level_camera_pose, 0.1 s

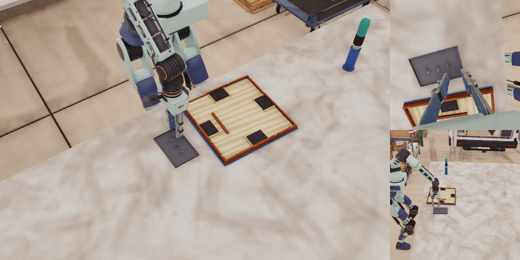R -81 1059 869, 0 100 1, -56 0 83, 35. Base. Camera 1099, -1 78 63, 100 1 0
R480765467500600501444500583035 B500500500

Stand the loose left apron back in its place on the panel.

R480761467500600501444499583064
